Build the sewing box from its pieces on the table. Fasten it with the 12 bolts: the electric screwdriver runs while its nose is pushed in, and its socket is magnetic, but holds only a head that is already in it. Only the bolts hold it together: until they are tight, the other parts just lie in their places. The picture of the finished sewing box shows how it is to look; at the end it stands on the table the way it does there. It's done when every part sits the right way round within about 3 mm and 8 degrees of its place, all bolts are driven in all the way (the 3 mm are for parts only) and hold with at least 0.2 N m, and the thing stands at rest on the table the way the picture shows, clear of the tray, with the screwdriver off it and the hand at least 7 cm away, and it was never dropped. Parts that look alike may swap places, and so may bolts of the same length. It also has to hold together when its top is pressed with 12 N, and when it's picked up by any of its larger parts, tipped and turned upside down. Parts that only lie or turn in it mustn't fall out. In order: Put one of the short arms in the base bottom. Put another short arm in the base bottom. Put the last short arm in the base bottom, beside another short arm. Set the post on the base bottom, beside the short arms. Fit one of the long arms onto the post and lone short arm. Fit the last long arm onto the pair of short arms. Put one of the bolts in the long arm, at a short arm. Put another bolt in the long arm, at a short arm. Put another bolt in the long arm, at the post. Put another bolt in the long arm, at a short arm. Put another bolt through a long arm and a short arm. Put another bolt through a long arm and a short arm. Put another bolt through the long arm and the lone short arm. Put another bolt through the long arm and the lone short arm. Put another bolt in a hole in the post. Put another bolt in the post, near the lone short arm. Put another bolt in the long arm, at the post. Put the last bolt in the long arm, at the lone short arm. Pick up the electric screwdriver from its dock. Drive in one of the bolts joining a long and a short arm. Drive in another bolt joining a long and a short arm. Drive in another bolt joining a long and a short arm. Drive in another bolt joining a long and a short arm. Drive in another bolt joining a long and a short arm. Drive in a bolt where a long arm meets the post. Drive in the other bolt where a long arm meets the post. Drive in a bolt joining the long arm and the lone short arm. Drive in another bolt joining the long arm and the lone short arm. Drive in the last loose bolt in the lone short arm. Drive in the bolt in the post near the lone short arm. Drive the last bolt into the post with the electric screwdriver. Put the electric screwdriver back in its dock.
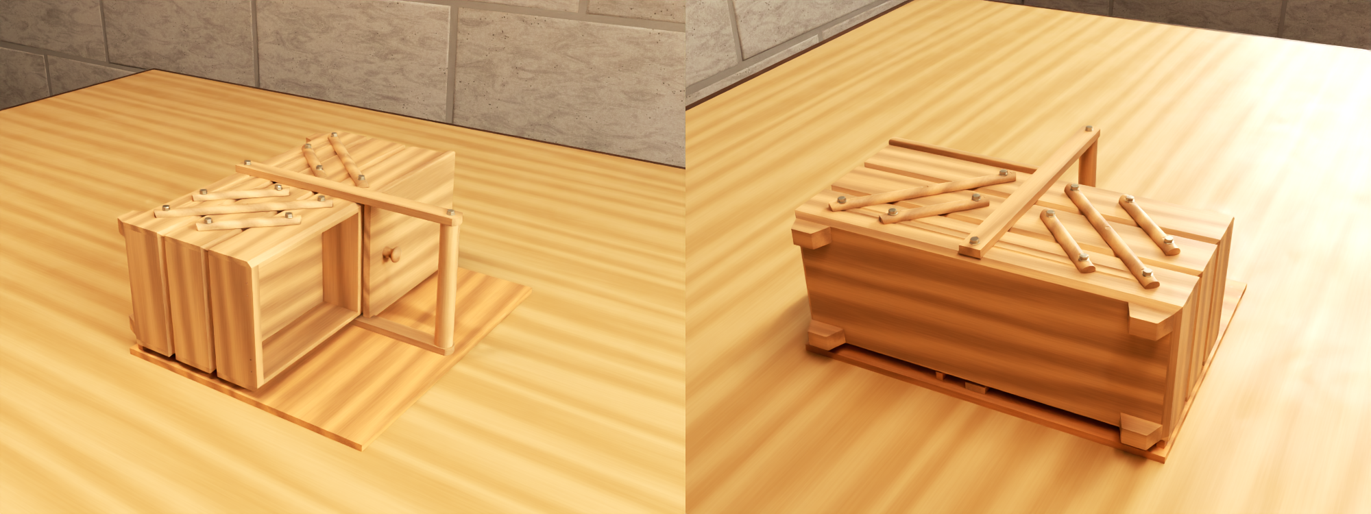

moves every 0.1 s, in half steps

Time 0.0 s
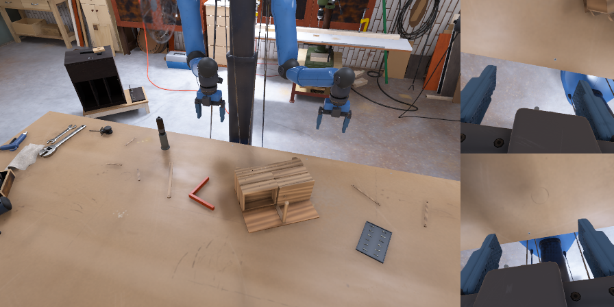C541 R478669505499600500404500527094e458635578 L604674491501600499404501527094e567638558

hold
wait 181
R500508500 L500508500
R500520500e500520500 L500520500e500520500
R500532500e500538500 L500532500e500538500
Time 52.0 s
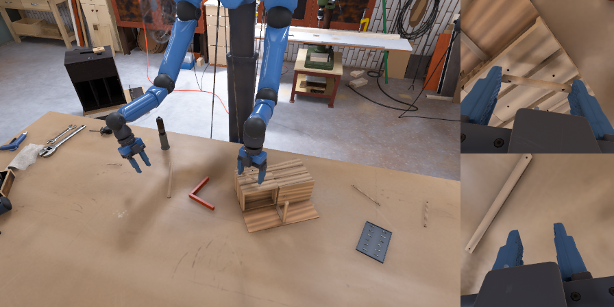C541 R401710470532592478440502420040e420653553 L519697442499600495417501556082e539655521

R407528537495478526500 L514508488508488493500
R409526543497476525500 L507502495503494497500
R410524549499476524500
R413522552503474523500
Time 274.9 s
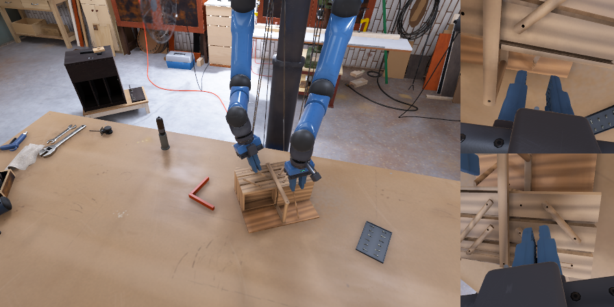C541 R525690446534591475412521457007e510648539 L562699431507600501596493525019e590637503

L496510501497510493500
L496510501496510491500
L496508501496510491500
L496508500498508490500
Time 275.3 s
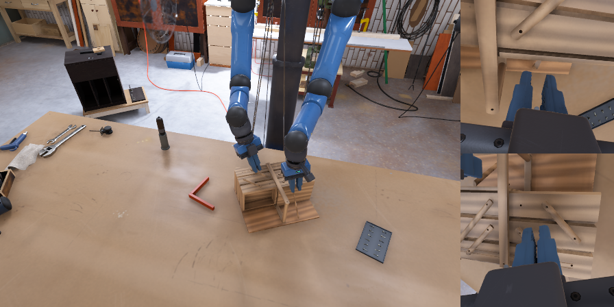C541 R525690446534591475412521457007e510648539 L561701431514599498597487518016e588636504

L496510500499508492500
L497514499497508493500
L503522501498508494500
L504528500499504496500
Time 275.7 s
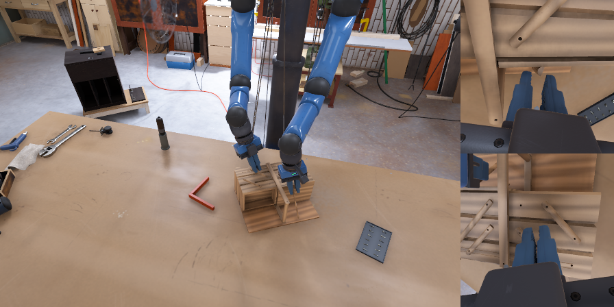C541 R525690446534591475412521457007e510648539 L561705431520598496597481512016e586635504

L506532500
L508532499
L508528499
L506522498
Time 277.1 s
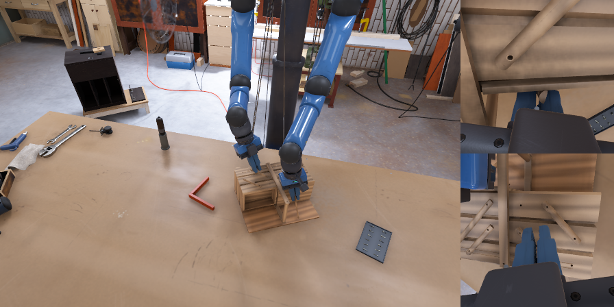C541 R525690446534591475412521457007e510648539 L563714431520598495597480512009e585632501

hold
hold
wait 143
L500496500
L502482499
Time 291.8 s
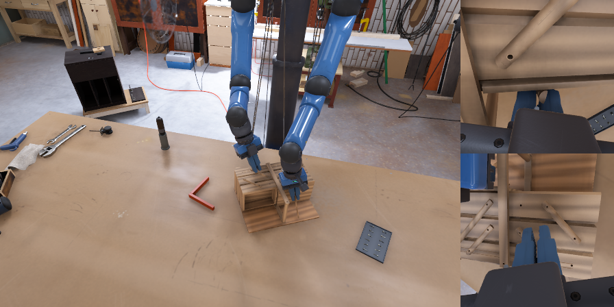C541 R525690446534591475412521457007e510648539 L563713431520598496597480512008e585632501

L501466497
L499458498
L499448496
L497432499
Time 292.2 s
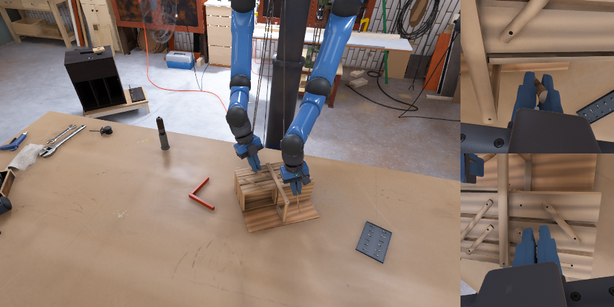C541 R525690446534591475412521457007e510648539 L563703430520598495597481512008e586635503

L497418499
L499410503
L500414504
L501436502
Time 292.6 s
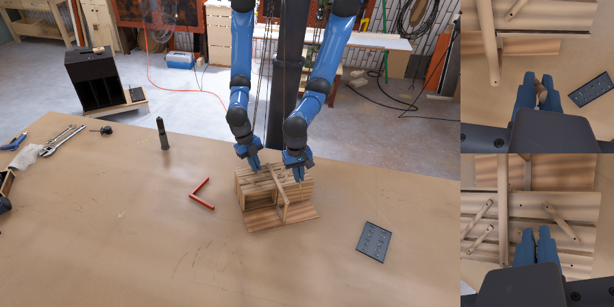C541 R525690446534591475412521457007e510648539 L562684431520598495597481512008e587636504

L500458500
L499480498
hold
L500500500
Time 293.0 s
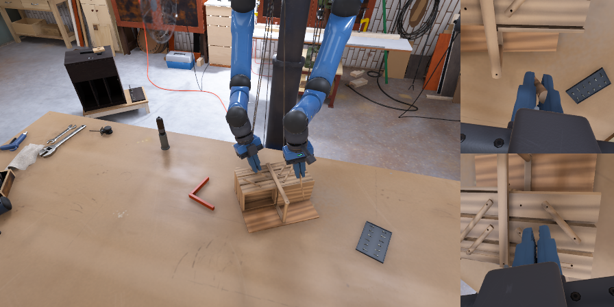C541 R525690446534591475412521457007e510648539 L562681430520598495597480512008e586635503

hold
hold
hold
hold
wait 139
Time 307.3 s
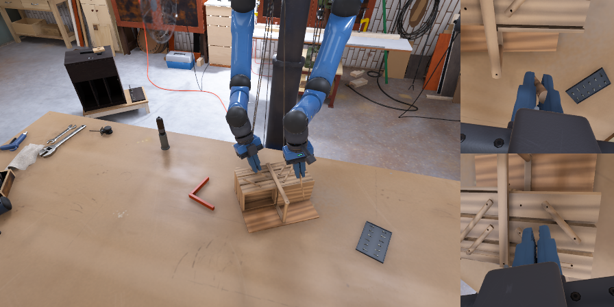C541 R525690446534591475412521457007e510648539 L562681430520598495597480512008e586635503

R498498505498498501515 L493496505501504502500
R494496511494492500500 L480488510500508506500
R487494522490486502500 L465482520498514512500
R481492533484480502500 L448476532499520518500
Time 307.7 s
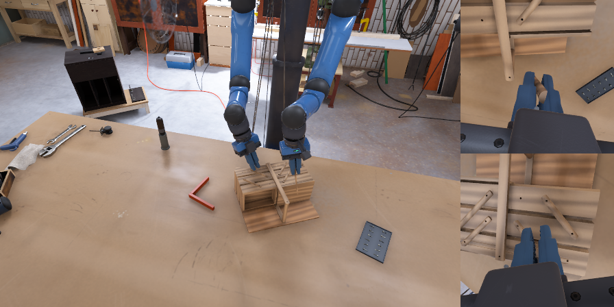C541 R523689449535590473416517449017e509650542 L556678433513599494599487504008e586636505

R478488541479474502500 L440478539500524522500
R475486545477472503500 L441484536502524527500
R475486545478472504500 L449496534506522530500
R477488544478472504500 L455504529506520532500
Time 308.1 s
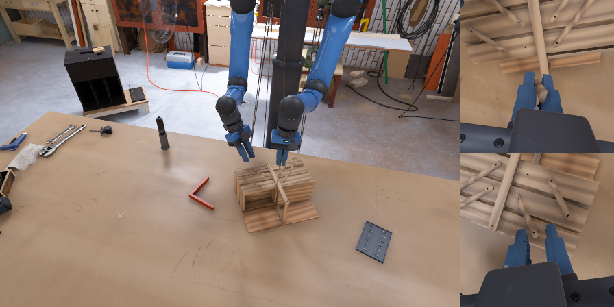C541 R517686459539585465429505430022e507656553 L544675441492600495599508487008e586641510

R478490541478472504500 L460504525506518532500
R475488545479470502500 L461498526508516531500
R474486547479470502500 L461496533509516533500
R474488547477472503500 L461500542509516533500
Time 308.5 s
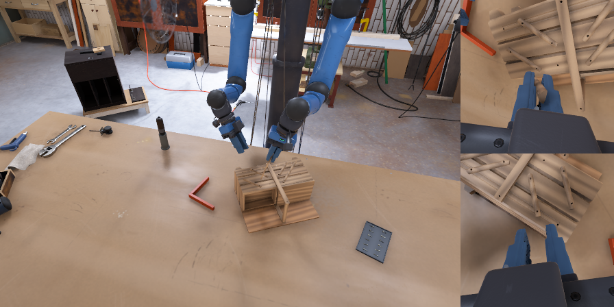C541 R511683469546580461446490416022e505660563 L535676448468595503592532476008e589644512

R477488546478472504500 L460504551511516532500
R478486548478472504500 L458510556513514532500
R477486546477472503500 L458516562515514531500
R479490545479472502500 L457522571518516529500
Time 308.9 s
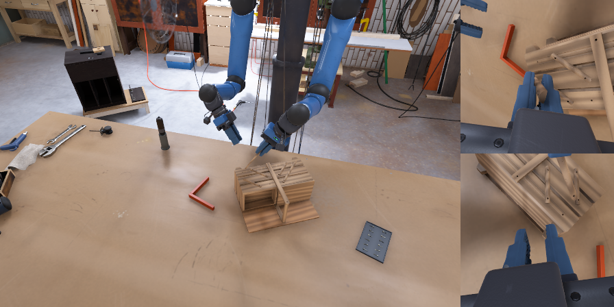C541 R506680479553574458465474410022e505663572 L526679461448584517578555470008e593649518

R484498536482474503500 L459526579522516528500
R498512522486480503500 L461526580521512526500
R511522506490488502500 L470522570519510520500
R519526493496494500500 L482516551515506516500
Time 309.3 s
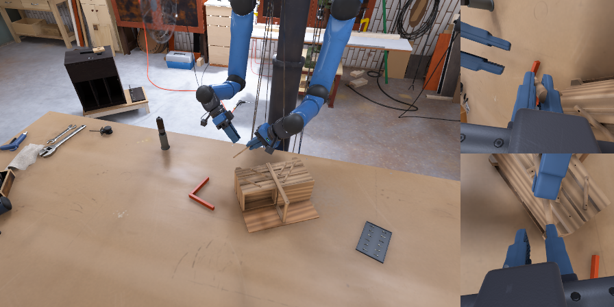C541 R506683483557571458478464409022e505664577 L518684477437570534564572473008e595654525

R518520486 L490508530510504509500
L497504514
L499500503501500502500
hold
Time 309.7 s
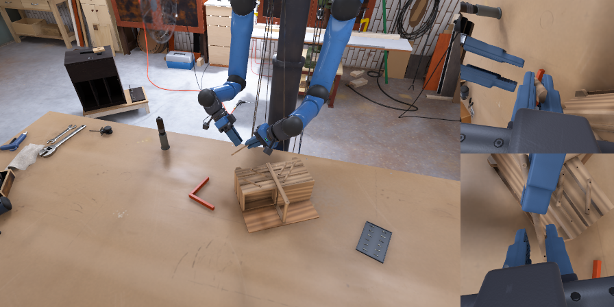C541 R508685481557571458478465409022e506664576 L517685479435567536562574475008e595655527

hold
hold
hold
hold
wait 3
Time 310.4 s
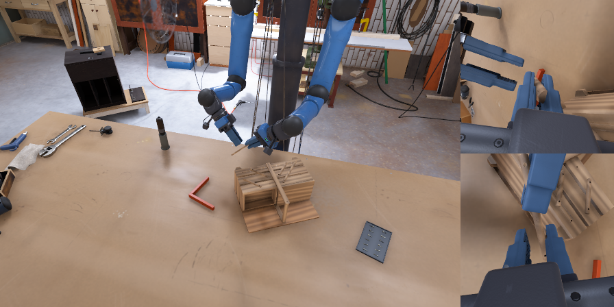C541 R508685482557571458478465409022e506664576 L517685479435567536562574475008e595655527

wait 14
R502500499
R506508493
R510518487500500500493
R512520487
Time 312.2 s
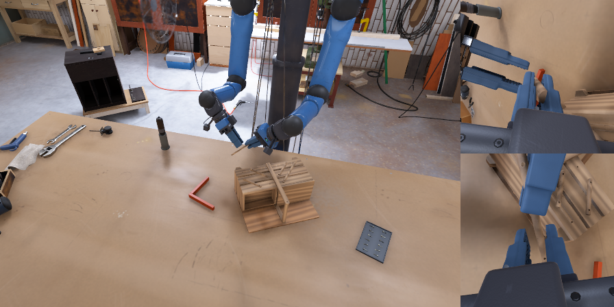C541 R509687480557571458478465409022e506664576 L517685479435567536562574475008e595655527

R513516490
R509508494
hold
hold
hold
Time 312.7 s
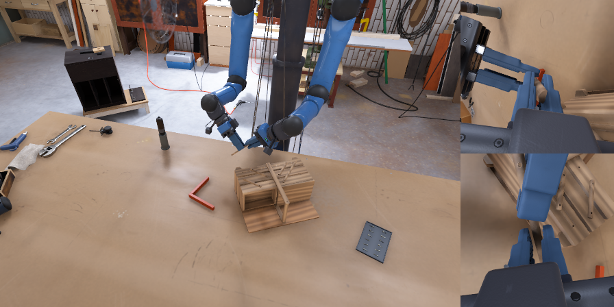C541 R511690479557571458478465409015e506664575 L517685479435567536562574475008e595655527

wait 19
R500500500
hold
R500500500
hold
hold
hold
hold
hold
hold
hold
hold
hold
hold
hold
hold
hold
hold
R500500500500500500496
hold
hold
R500498500500500500506
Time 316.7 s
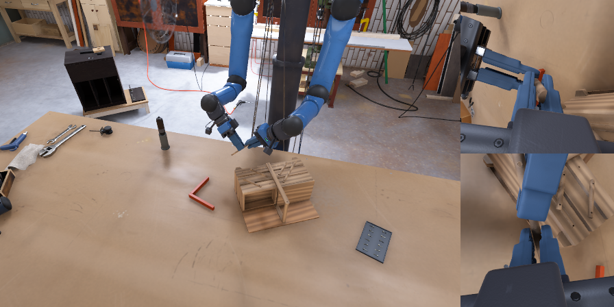C541 R511690478557571458478465409011e506664575 L517685479435567536562574475008e595655527

hold
hold
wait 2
R500500500500500500503
hold
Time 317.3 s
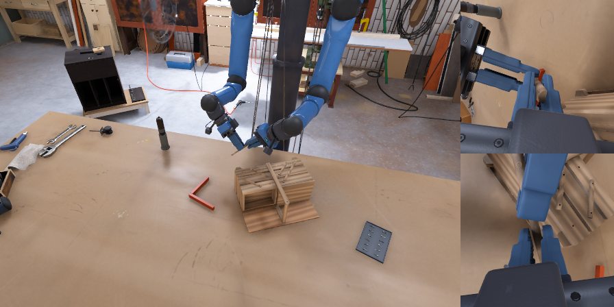C541 R511690478557571458478465409014e506664575 L517685479435567536562574475008e595655527

R501500502500500500495
hold
hold
hold
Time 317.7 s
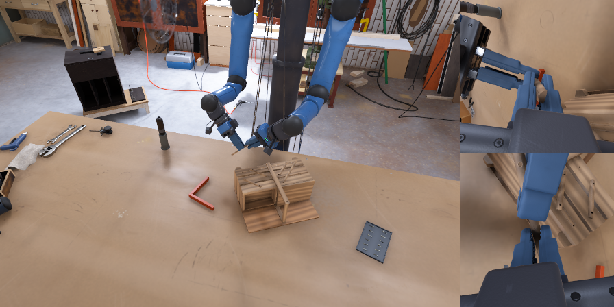C541 R511690479557571458478465409010e506664575 L517685479435567536562574475008e595655527

hold
R500498500500500500497
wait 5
R500500500
hold
hold
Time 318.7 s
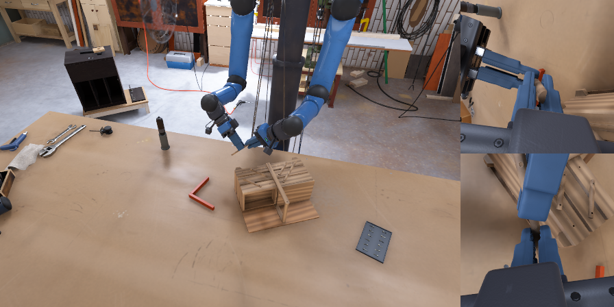C541 R511690479557571459478465409009e506664575 L517685479435567536562574475008e595655527

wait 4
L501500502500500500517
hold
hold
hold
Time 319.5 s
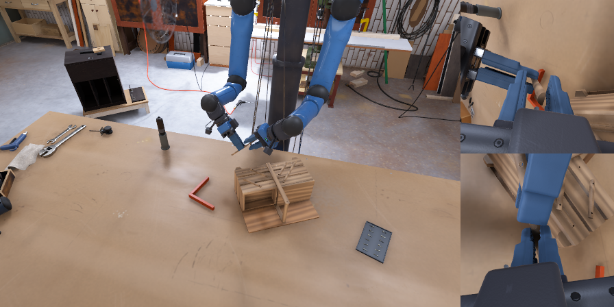C541 R511690478557571459478465409009e506664575 L517685479435567536562574475025e595655527

hold
L503494492
L508488482
L516476465
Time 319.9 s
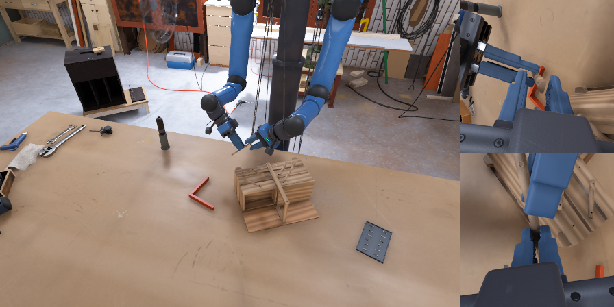C541 R511690479557571458478465409009e506664575 L518683477435567536562574475025e595654525

L526464451
R503502507501500502500 L542464455500496500500
R506504521501502504500 L562476471500492500500
R509502512507506508500 L577488488500488500500
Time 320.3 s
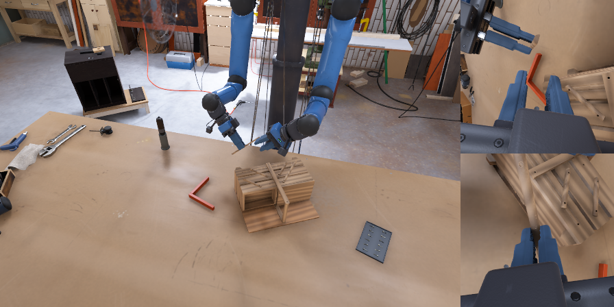C541 R511691481555573459477466409009e507664578 L529677468433567533563574478025e598652521

R513494484517512515500 L586492500500486500500
R515488462523516519500 L584496505500486500500
R516488453523518521500 L577500504500488500500
R512492450523518521500 L559504502502490499500
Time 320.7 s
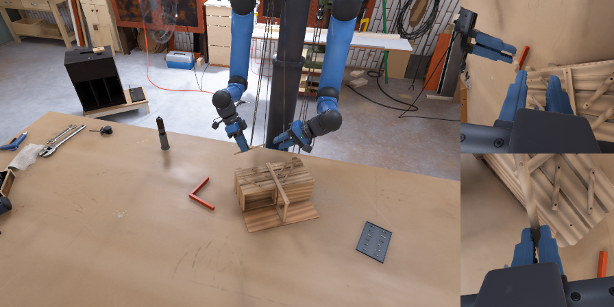C541 R515688473539586466470477407009e508662569 L547676469430566526565575484025e607658528

R513498452525518520500 L538504502502494499500
R512504454526518522500 L520502503500496500500
R512510454524518523500
R513516456523516521500
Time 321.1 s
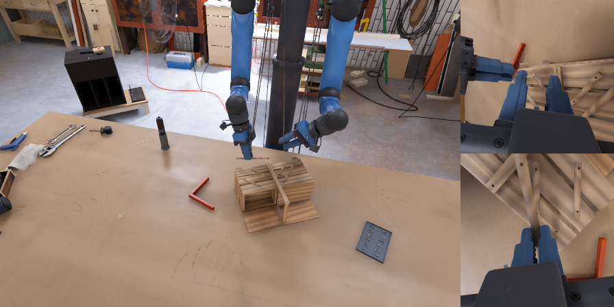C541 R517690462520596480460489409009e510656553 L551676469429566524565575486025e610659530

R513524456523516521500
R513526456523518521500
R512526461523518521500
R509522468517514517500
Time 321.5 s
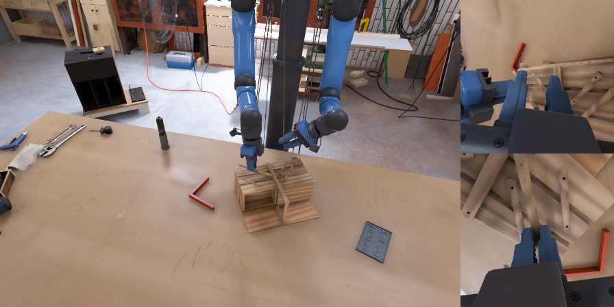C541 R520696453503600496450498414009e515646536 L551677469429566524565575486025e610659530

R506514478511508511500
R504506490507504506500
hold
hold
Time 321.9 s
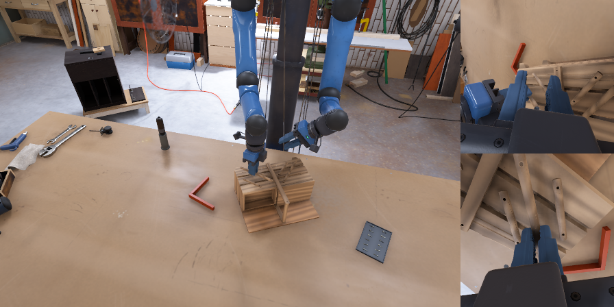C541 R521697451499600500447500415009e517640530 L551676469429566524565575486025e610659530

hold
R500500500
hold
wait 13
R500502500
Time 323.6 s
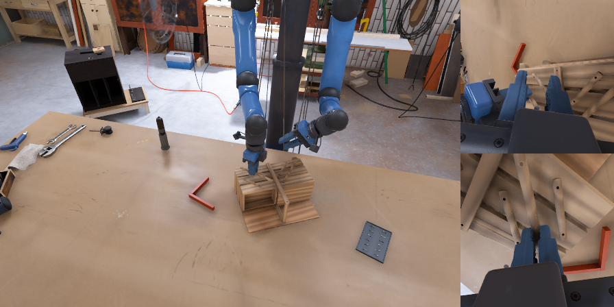C541 R521697451500600500447500415009e517640530 L551676469429566524565575486025e610659530

R500514500
R497526499
R498526501
R500518500
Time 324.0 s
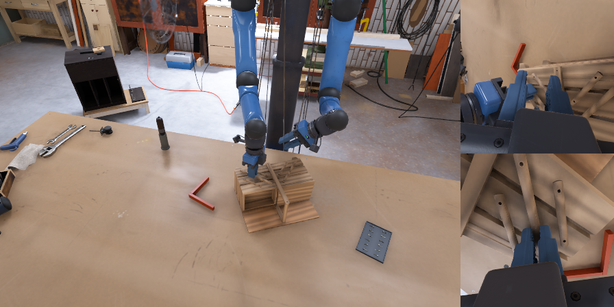C541 R521702451500600500447500415009e517640530 L551676469429566524565575486025e610659530

R500510500
R500502500
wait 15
R500502500500500500506
hold
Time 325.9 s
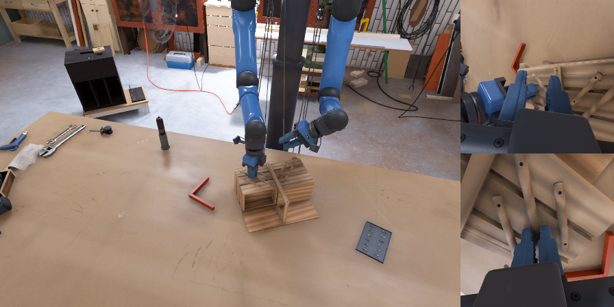C541 R521703451499600500447500415009e517640530 L551676469429566524565575486025e610659530

hold
hold
hold
hold
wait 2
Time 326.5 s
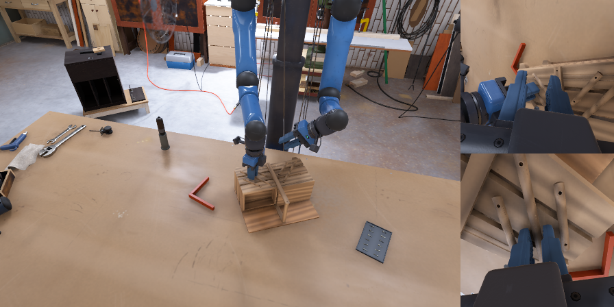C541 R521703451499600500447500415015e517640530 L551676469429566524565575486025e610659530

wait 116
R500494500
R500480500 L502496499505494502500
R494468500 L503494497509488507500
R480462504 L504490494513480512500
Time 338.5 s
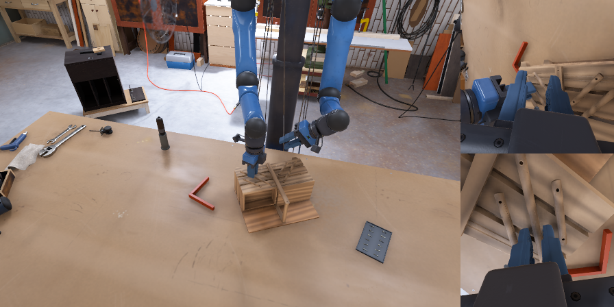C541 R520699451500600500447500415015e517640530 L551676469427564523564577492025e610659531

R462462507 L503488492516476513500
R435464511 L505486491519474514500
R419468513 L504486490519472516500
R415472515 L504488490519472516500
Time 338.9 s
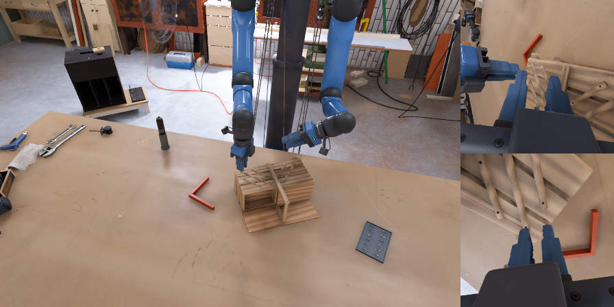C541 R507691453500600500447500415015e511641532 L553673467416552515554583515025e613661535

R417474514 L504486490519474514500
R423474512 L506486489519474514500
R433478510 L506486489517472517500
R452484509 L506488489517472517500
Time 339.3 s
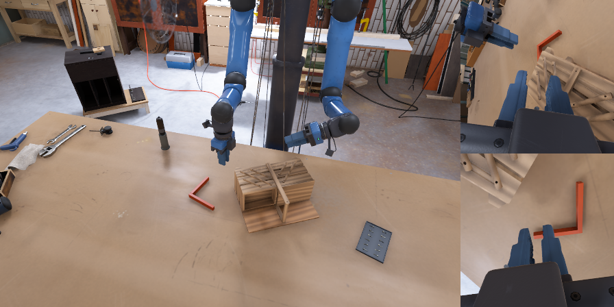C541 R490686455500600500447500415015e503641532 L554670464409540504539585537025e615663540

R473490507 L508488488519472516500
R488494503 L508488488519472516500
L507486486519474516500
L507488486519474516500
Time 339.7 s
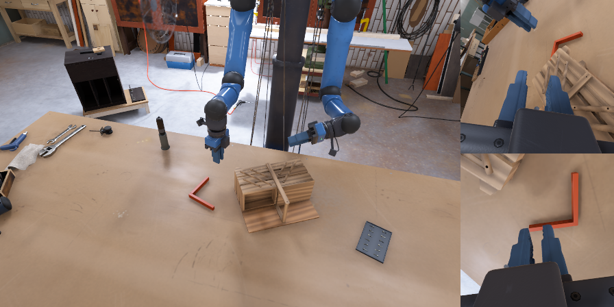C541 R486685456500600500447500415015e502641532 L556668462405529489519581555025e616664546

L507488486519472514500
L508486488519472514500
L508486488519472516500
L510488487517472517500
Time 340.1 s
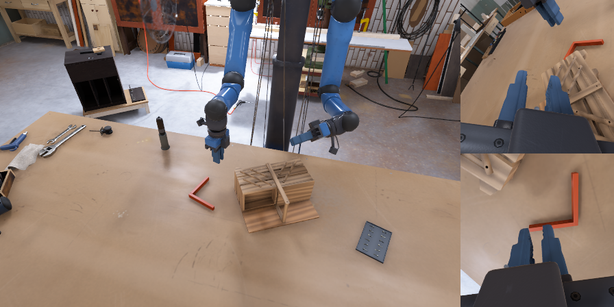C541 R486685456500600500447500415015e502641532 L558665459406521472496573568025e617665553

L511490489517474515500
L512488487519474514500
L512488487519472516500
L510488487519472516500
